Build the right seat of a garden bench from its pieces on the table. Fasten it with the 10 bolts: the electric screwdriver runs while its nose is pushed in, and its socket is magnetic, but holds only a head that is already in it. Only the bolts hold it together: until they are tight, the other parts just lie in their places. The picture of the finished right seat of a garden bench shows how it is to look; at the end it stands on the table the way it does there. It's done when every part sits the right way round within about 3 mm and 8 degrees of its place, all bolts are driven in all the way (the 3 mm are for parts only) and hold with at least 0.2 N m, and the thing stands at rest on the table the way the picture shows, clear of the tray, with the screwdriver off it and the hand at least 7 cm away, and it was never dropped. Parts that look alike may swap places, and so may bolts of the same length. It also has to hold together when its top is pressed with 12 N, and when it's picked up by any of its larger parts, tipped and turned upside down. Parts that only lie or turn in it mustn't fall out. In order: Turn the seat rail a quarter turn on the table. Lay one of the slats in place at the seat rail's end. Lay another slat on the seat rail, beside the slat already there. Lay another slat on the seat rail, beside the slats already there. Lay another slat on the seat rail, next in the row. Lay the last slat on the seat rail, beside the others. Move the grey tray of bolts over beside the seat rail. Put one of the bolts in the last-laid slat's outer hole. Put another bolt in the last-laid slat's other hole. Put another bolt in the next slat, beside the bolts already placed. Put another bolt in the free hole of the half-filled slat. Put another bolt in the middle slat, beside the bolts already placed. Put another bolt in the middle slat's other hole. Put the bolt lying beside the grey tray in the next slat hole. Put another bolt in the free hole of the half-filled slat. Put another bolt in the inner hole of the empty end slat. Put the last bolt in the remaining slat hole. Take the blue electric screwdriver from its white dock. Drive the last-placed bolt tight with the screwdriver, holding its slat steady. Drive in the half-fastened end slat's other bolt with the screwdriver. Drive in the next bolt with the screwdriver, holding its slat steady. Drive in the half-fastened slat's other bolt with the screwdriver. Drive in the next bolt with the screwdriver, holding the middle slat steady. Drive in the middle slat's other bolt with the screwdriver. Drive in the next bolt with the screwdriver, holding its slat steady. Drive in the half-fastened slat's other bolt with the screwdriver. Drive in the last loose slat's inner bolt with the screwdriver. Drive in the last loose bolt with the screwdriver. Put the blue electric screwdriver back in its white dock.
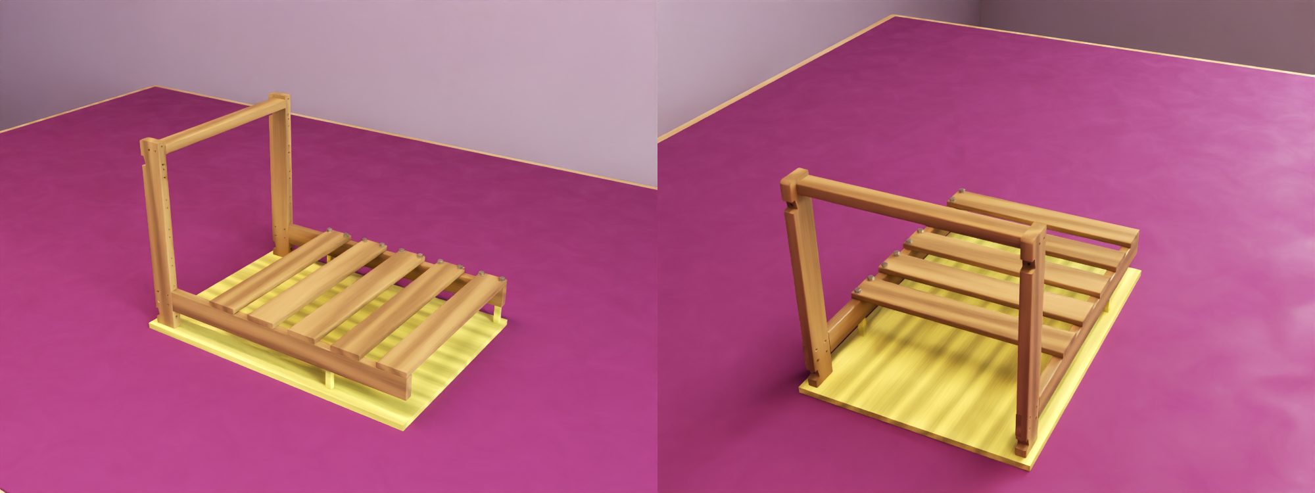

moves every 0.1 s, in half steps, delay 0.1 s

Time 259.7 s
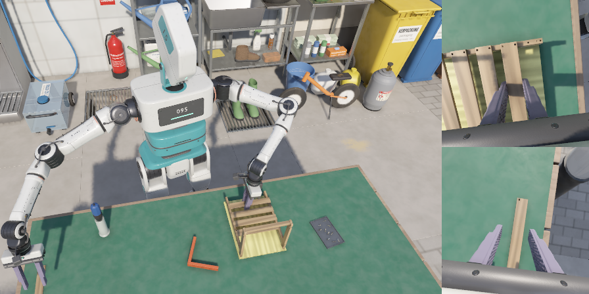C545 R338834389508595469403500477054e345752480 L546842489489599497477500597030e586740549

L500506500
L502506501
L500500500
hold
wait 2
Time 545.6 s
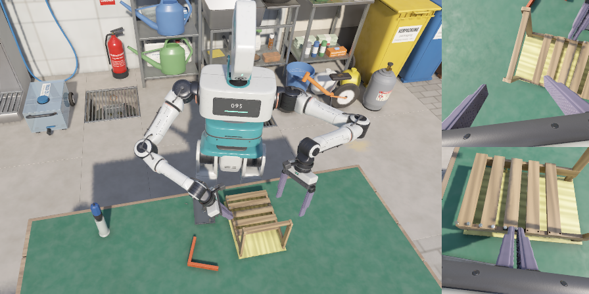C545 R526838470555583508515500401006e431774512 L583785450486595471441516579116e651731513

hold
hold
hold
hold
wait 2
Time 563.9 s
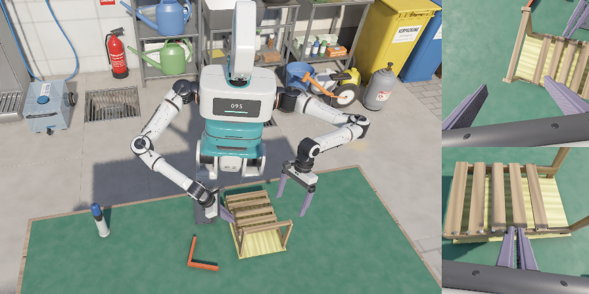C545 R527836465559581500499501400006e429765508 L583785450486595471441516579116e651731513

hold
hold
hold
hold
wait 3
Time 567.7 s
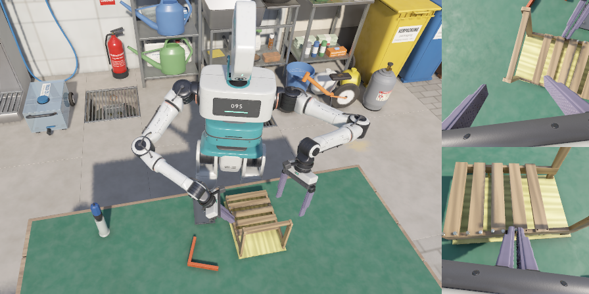C545 R528836465559581500499501400006e430768509 L583785450486595471441516579116e651731513

hold
hold
hold
hold
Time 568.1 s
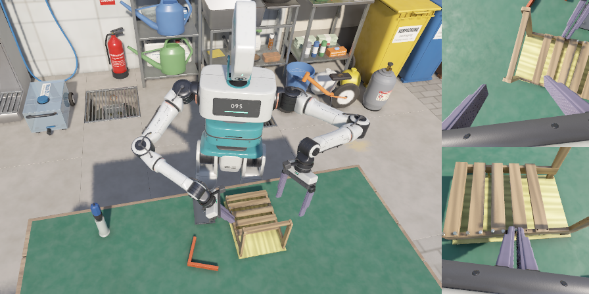C545 R528836465559581500499501400006e430768509 L583785450486595471441516579116e651731513

R502500501
hold
R500500500502500501500
R498502499
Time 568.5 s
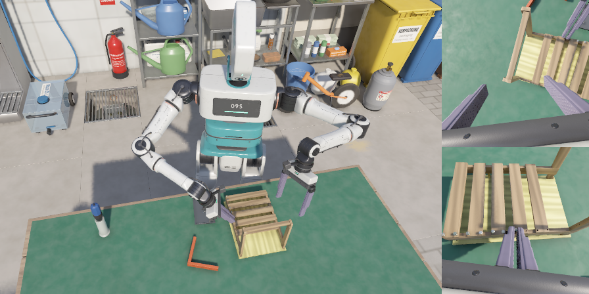C545 R528836465559581500499501400006e430768509 L583785450486595471441516579116e651731513

R496502499
R499502497
hold
R503502499
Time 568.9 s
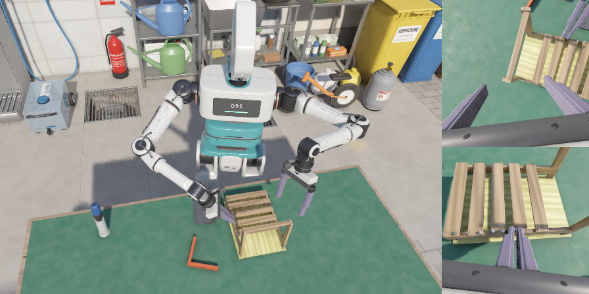C545 R528836465559581501499502400006e430768509 L583785450486595471441516579116e651731513

hold
R504502501
hold
R501500504
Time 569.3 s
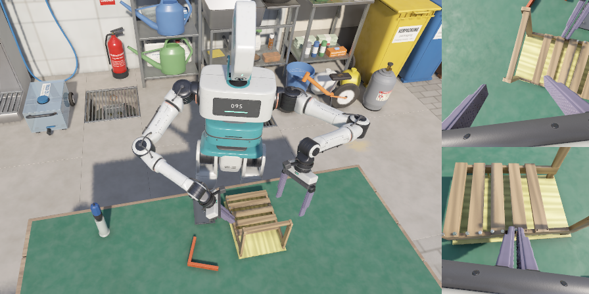C545 R528836464559581501499502400006e430768508 L583785450486595471441516579116e651731513

hold
R497502501
hold
R499500497
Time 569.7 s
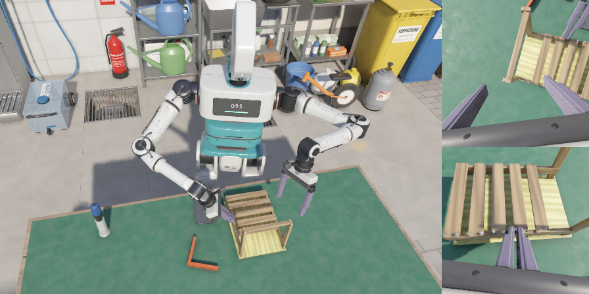C545 R528836465559581501499502400006e430768509 L583785450486595471441516579116e651731513

hold
hold
hold
hold
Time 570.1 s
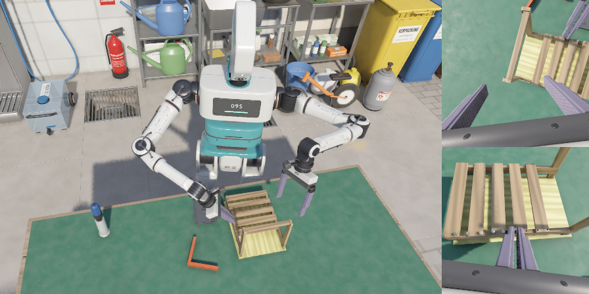C545 R528836465559581501499502400006e430768509 L583785450486595471441516579116e651731513

hold
Re503520510
R500502500
R498508499498498499500 L500500500
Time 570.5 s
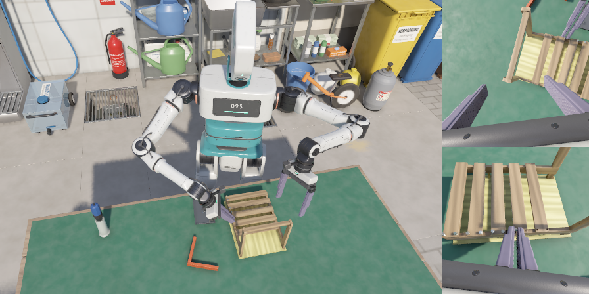C545 R528836465559581501499502400006e430769509 L583785450486595471441516579116e651731513

R499512497
R500500500
R500500500
hold
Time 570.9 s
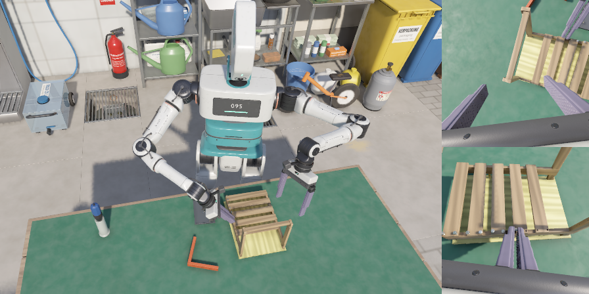C545 R528836465560580501500501400006e430770510 L583785450486595471441516579116e651731513

hold
hold
hold
hold
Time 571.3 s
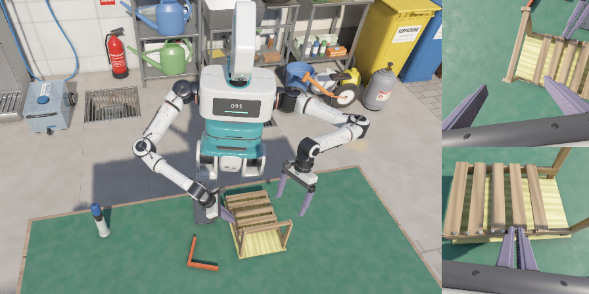C545 R528836465559581501500501400006e430770510 L583785450486595471441516579116e651732513

hold
hold
hold
hold
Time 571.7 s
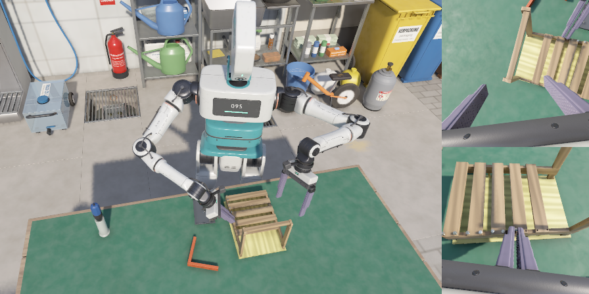C545 R528836465559581501500501400006e430770510 L583785450486595471441516579116e651731513

hold
hold
R498500499
hold
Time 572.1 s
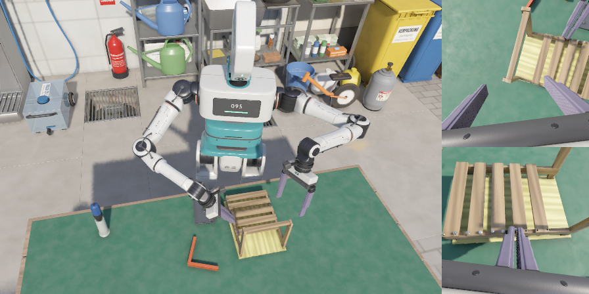C545 R528836465559581501500501400006e430770510 L583785450486595471441516579116e651731513

R496502499498500499500
R496502499
R496502499
hold
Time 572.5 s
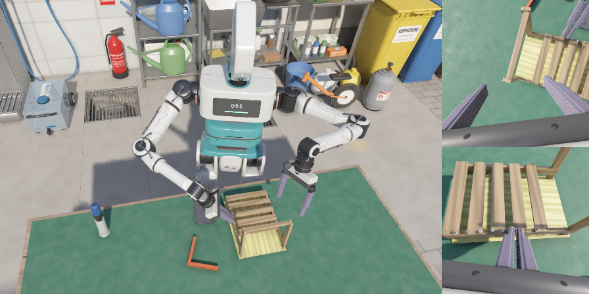C545 R527836464560580500500500400006e430770510 L583785450486595471441516579116e651731513

R499502497
R501502496
R503502497499500502500
R504502499
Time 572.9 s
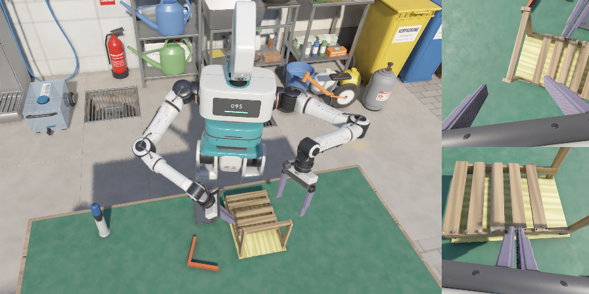C545 R527836464560580501500500400006e430770510 L583785450486595471441516579116e651731513

R503502503
R502500505
hold
R499500502
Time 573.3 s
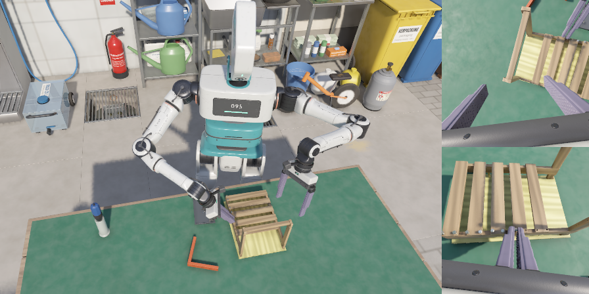C545 R528836465559581500500500400006e430770510 L583785450486595471441516579116e651732513

R497500501
R497502501
R498502499
R499502497
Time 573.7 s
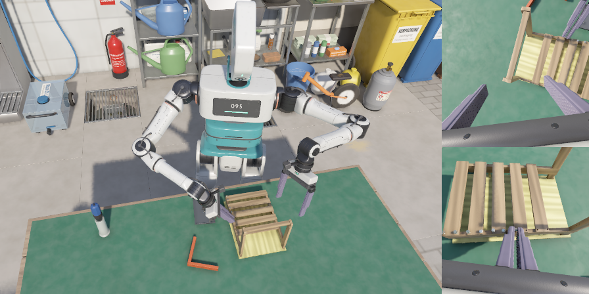C545 R527836465559580500500500400006e430770510 L583785450486595471441516579116e651731513

hold
R501502498
hold
hold
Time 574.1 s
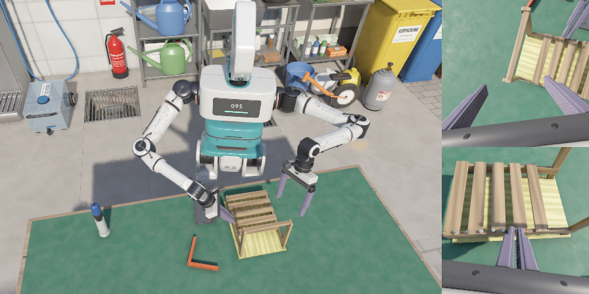C545 R527836465559580501500500400006e430770510 L583785450486595471441516579116e651731513

hold
Re505518508
R501506498
R503510499502502501500
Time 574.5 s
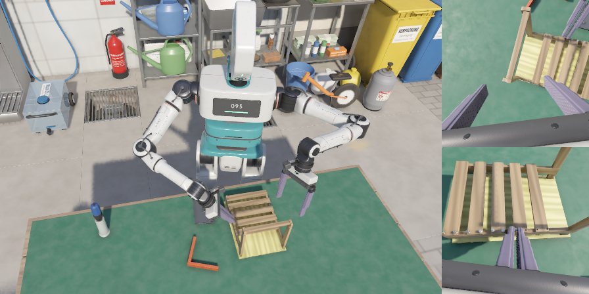C545 R527836464559580500500500400006e430772511 L583785450486595471441516579116e651731513

R500500500502500501500
R500500500
hold
hold
